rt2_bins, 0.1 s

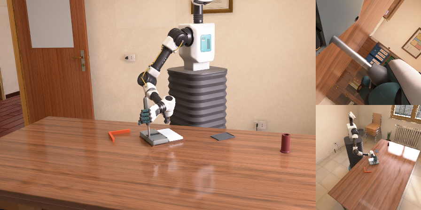R 244 -624 135, -44 -89 -14, 90 -42 -14, 0, tips 35 64 103, 20 38 68, 5 36 68, -10 32 64, -22 31 61. Base. Camera 1779 -1394 653, -83 49 -25, 52 85 -4

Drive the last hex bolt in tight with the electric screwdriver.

0 128 128 128 128 128 128 255 128 128 128 128 128 128 128 128 128 128 128 128 128 128 128 128 128 128
